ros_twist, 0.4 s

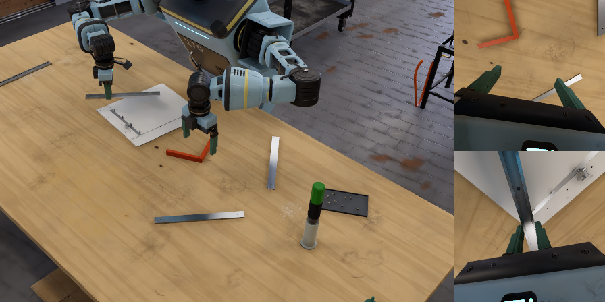R 434 -179 840, 0 -1 -100, 64 77 -1, 24. L 456 329 912, -1 0 -100, 0 100 0, 110. Base. Camera 1431 1329 2036, -57 -52 -64, -69 72 3

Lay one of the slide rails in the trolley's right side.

right_twist: {linear: {x: -0.054, y: 0.163, z: -0.007}, angular: {x: 0.01, y: 0.00, z: 0.86}}
right_gripper: {position: 0.000}
left_twist: {linear: {x: 0.000, y: 0.000, z: 0.000}, angular: {x: 0.00, y: 0.00, z: 0.00}}
left_gripper: {position: 0.110}
cmd_vel: {linear: {x: 0.000, y: 0.000}, angular: {z: 0.000}}
